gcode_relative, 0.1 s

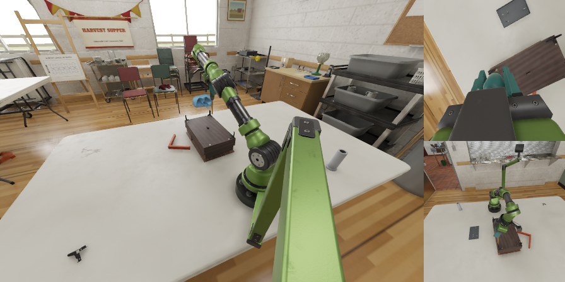R 368 -382 275, -32 -19 -93, -52 86 0, 39. Camera 16 421 561, 33 -73 -60, -91 -41 0

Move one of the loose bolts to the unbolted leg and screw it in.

G91 G1 X-13.3 Y10.7 Z6.9 A1.1 B-0.5 C2.3 S28.5
